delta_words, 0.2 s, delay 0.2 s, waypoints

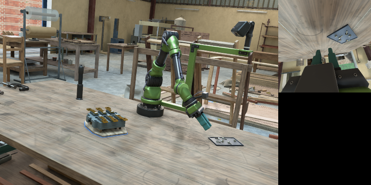R 376 438 1276, 64 71 -29, 42 0 91, 24. Camera 532, 2 23 97, 99 -10 0

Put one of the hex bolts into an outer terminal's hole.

R right 41 down 15 away 19 tipnear 2 ccw 4 tipright 5 close 4
